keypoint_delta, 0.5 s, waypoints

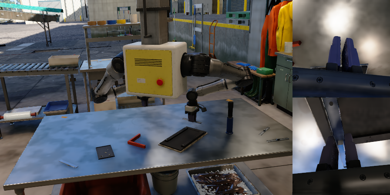R 270 710 1686, 0 100 0, -65 0 -76, 15. L -43 660 1885, 0 100 -1, 84 0 55, 8. Base. Camera 819, -2 31 95, 100 5 0

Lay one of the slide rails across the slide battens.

R500536499490501490510501513 L500500500504500503496500498
